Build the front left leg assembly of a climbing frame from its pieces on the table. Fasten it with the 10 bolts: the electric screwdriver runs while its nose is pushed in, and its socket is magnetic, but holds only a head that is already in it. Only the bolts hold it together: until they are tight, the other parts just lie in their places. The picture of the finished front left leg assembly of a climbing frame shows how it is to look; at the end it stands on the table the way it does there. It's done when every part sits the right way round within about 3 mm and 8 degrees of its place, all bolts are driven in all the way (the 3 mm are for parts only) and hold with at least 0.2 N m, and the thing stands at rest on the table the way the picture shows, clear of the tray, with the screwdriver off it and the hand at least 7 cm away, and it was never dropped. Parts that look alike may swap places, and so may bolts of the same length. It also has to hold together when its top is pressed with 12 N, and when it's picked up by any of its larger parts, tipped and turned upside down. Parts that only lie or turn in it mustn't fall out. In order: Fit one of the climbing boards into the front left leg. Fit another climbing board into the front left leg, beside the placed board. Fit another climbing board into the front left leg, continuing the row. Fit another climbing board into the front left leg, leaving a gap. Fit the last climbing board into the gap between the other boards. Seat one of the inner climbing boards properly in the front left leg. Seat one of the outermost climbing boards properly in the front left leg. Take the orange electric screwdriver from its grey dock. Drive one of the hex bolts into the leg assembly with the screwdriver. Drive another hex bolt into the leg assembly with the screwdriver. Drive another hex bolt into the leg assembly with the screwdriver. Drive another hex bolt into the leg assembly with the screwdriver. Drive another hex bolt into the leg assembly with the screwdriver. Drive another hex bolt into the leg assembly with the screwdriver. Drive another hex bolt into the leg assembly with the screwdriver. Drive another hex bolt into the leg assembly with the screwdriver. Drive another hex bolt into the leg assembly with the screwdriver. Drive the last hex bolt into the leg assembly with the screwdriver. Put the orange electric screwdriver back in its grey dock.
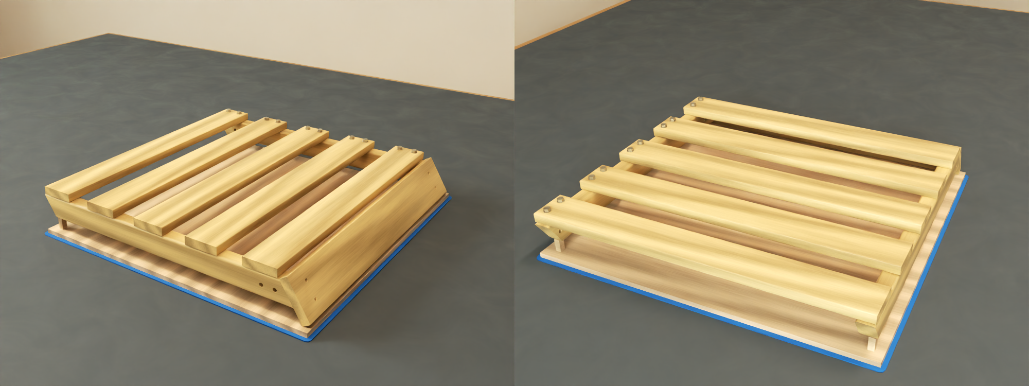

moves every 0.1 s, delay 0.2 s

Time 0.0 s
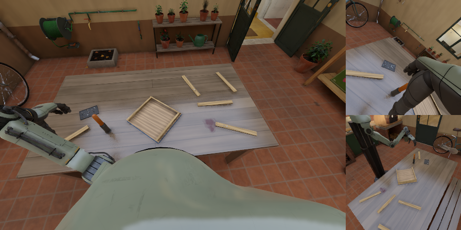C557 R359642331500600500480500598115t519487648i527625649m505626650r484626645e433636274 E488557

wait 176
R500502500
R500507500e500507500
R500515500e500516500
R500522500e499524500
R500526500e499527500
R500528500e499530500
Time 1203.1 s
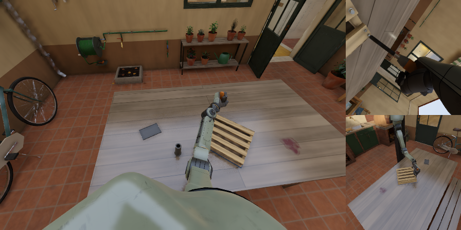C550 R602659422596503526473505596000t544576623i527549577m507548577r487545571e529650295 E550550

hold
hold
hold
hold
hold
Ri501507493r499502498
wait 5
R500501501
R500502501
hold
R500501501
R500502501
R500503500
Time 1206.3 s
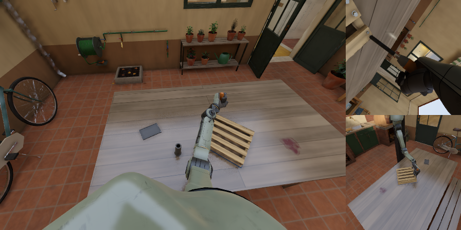C550 R603660423596503527473505596000t544576623i527549577m508548577r487545570e530649296 E550550

R499500499
R500500498m499507496r501502498
R501500498
R502500500
R502501501r500502498
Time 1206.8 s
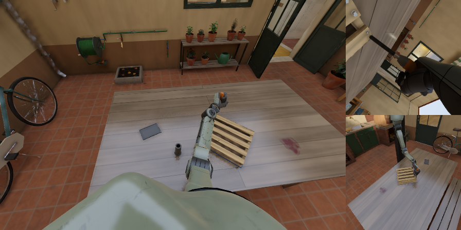C550 R603660423596504527473505596000t544576623i527549577m507548577r487545571e530650295 E550550

R501501501
R500501500
R499503499
R500505498m500506495r499501497
R500505499
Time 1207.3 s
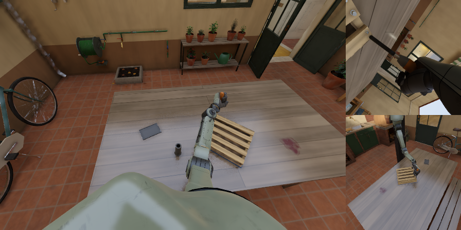C550 R603661424596504527473505596000t544576623i527549577m507548577r487545571e530649296 E550550

R501505499
R500505499i501508494
hold
R500503499
hold
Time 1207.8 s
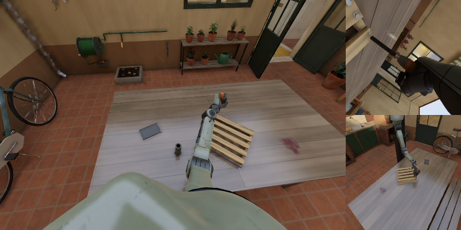C550 R603662424596504527473505596000t544576623i527549578m507548578r486545571e530649296 E550550

R500503499m501507495
hold
R500503499
Rr501501497
R500503499
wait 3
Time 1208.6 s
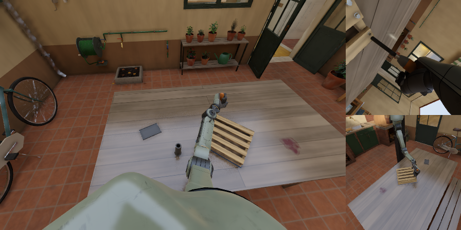C550 R603662424596505527473505596000t544576623i527549578m507548577r487545571e530649297 E550550

Ri501507493m500507496
hold
hold
Rr500501497
hold
hold
Rm499507495r499501497
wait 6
Rm501507496r501502497
hold
R499502499
R499500499
R498498499
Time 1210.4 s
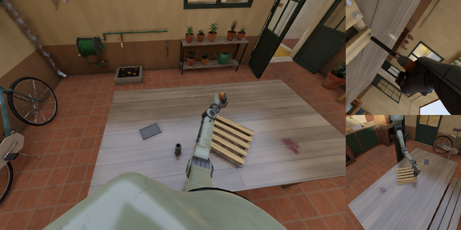C550 R603662424596505527473505596000t544576623i527549577m507548577r487545571e530649297 E550550

R498496499i501508494
R498493499
R498491499m500507495
R499488500
R500490500
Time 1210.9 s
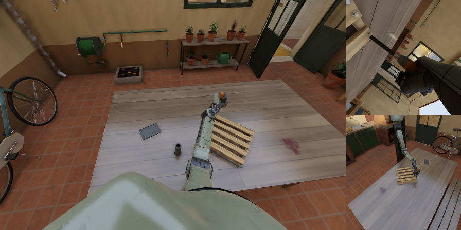C550 R602661423596504527473506596000t544576623i527549578m507548577r487545571e530649295 E550550

hold
R500498500r499502498
Rm499507495
hold
hold
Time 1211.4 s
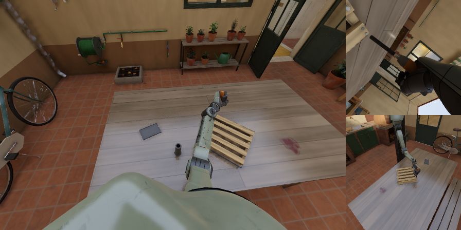C550 R602657423596503526473505596000t544576623i527549578m507548577r486545571e530650295 E550550

Ri501507493
R500500500r500501497
hold
hold
Ri500507493m500507495
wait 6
Ri501507493r500502498
hold
hold
Rm501507495
hold
hold
hold
hold
hold
Rm500507496
hold
Rm499507496
hold
hold
Rm500507495
hold
hold
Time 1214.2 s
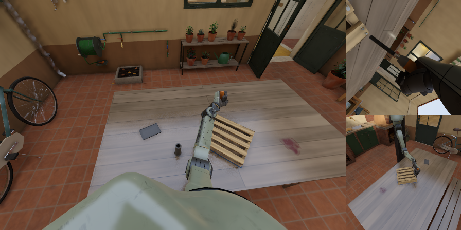C550 R602657423596503526473505596000t544576623i527549577m507548577r487545571e530650295 E550550

Rr500502497
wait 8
Rr500501497
hold
hold
hold
hold
hold
Rr500502497
hold
R499497499
R497495498
R493493492500501501500
R488492485500503501500
R480491477500504501500
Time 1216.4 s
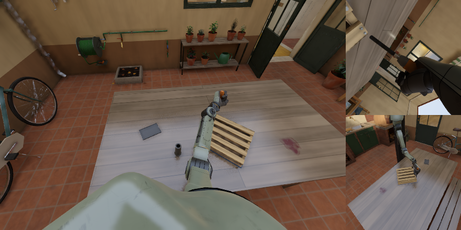C550 R601656421597503526474505596000t544576623i527549577m507548577r487545571e529651294 E550550

R474490471500504501500
R470492466500505501500
R468492464500506500500
R468493463500506500500r499502498
R468494463500507501500
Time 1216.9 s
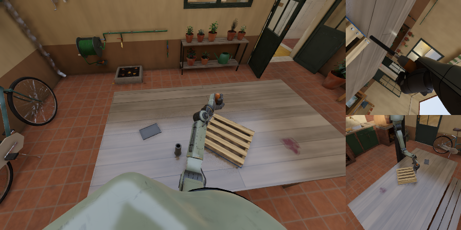C550 R587651405598504519481505598000t544576623i527549577m507548577r487545570e520659280 E550550

R468494465500507500500
R468493466500506500500
R468492467500506501500
R468492467500507501500
R467493466500507500500r500502497
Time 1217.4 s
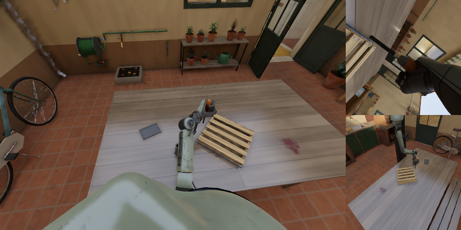C550 R571648387599504511489505599000t544576623i527549577m507548577r486545571e514664269 E550550

R467494464500507500500
R468492464501507501500
R468491464501506501500
R468492463500506500500
R468493463500507500500r501502498
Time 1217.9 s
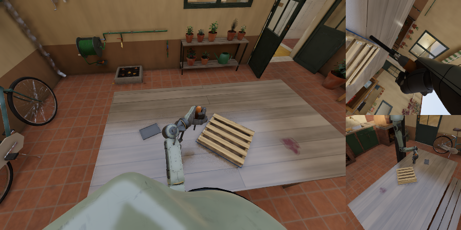C550 R554644368600505501499504600000t544576623i527549577m507548577r486545571e509667257 E550550

R468493463500507501500i501507493
R468494464500507501500
R471496468500507501500
R474499473500506501500
R481503480500505500500
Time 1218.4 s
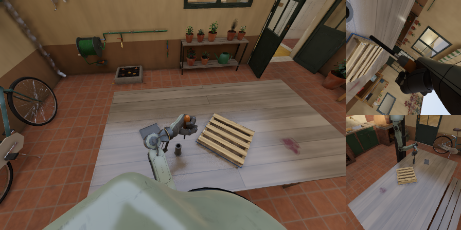C550 R536641347600505492508504600000t544576623i527549577m507548577r487545571e508668249 E550550

R489505487r499501498
R495506494
R499507499
R500505500
R500502500m501506495
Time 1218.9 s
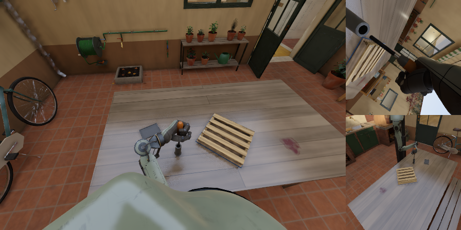C550 R529644339599505487513504599000t544576623i527549577m507548577r486545571e508668247 E550550

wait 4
Rm499507495
R500499500501500501500
hold
hold
hold
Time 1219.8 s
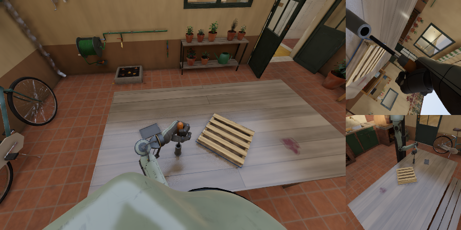C550 R529644339599505487513504599000t544576623i527549577m507548577r486545571e508668247 E550550

Rm500507496
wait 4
Rr501502497
hold
Rm500506495
hold
hold
R500500500r499502498
R500501500
R499504500
R499507500
R499512500
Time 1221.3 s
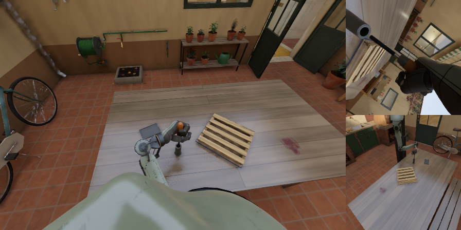C550 R529645340599505487513503599000t544576623i527549577m507548577r487545571e508668247 E550550

R499519500
R499524500
R499527500
R499528500m500507496
R499526500i500507493
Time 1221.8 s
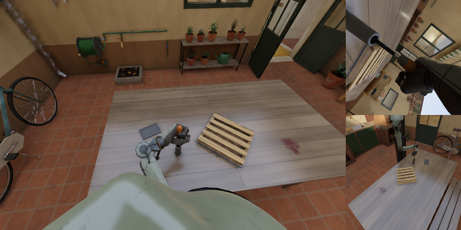C550 R528653340599505486513503599000t544576623i527549577m507548577r487545571e509668245 E550550

R499521500
R500515500
R501510499
R501507499
R500505500
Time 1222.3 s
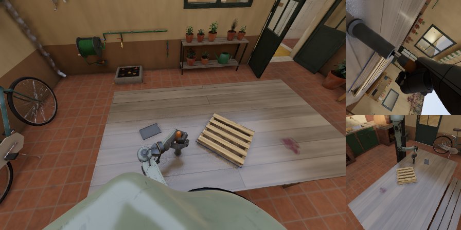C550 R528666340599505487513503599000t544576623i527549577m507549577r487545571e510668243 E550550

R500504500i501507493
R500504500
R500505499
R500505499m500506495
R500504500
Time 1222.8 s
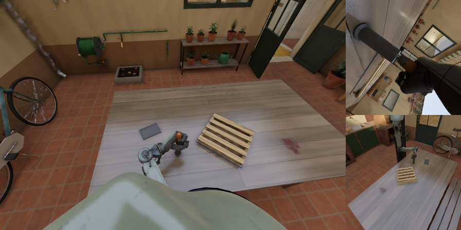C550 R528670340599505487513503599000t544576623i527549577m507549577r487545571e510668242 E550550

R500503500
R500502500
R500501500
hold
hold
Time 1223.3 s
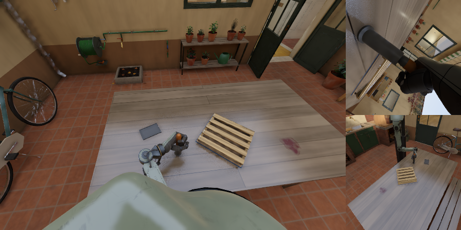C550 R528672340599505487513503599000t544576623i527549577m507548577r487545571e510668242 E550550

Rm500506496
hold
Ri501507493
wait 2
R500500500500500500500i500501499m500500499r501500500
Rt499499503i500497507m500499502r500500501
Rt499483515i500495533m500498516r500496507
Rt491450527i501521564m499520553r499504541
Rt484434523i503566566m499553567r497541569
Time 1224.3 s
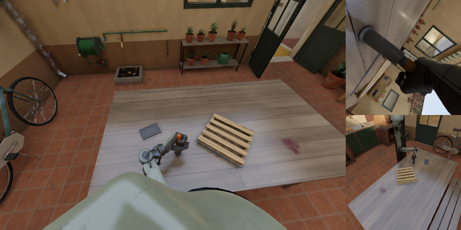C550 R528672340599504487513503599000t544574625i527547581m507547580r487544572e510668242 E550550

Rt480441510i502575541m498575551r497573564
Rt486461499i499547508m499552519r498576531
Rt490478496i498519497m500523502
Rt494488497i499511497m500513499r500519497
Rt496493498
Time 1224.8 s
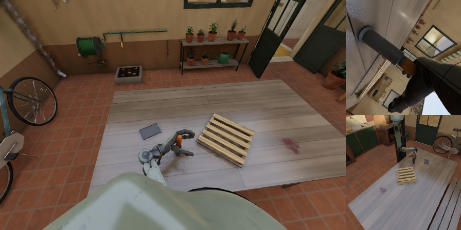C550 R528672340599505487513503599103t523494649i527617651m505615650r484620647e510668242 E550550

hold
Rr500501500
hold
R499500500
R498500500
R495500501
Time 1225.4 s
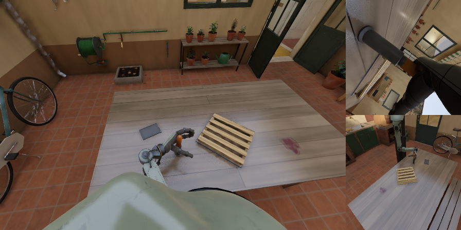C550 R528672340599505487513503599115t519487647i528625649m505626650r484626645e510668242 E550550

R490499501
R485498502
R480497504
R476496504
R471493505
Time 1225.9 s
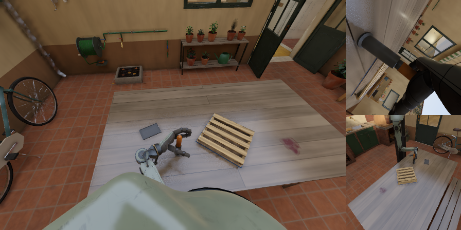C550 R521671341599505487513503599115t519487647i528625649m505626650r484626645e508668246 E550550

R470491505
R473492503
R479494502
R486496501
R492497500
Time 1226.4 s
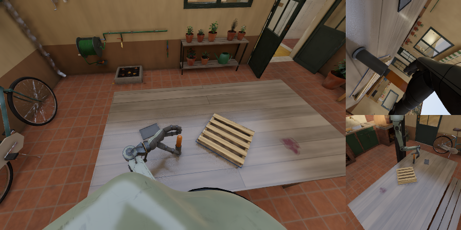C550 R507667343599505487513503599115t519487647i528625649m505626650r484626645e501667253 E550550

hold
hold
hold
hold
hold
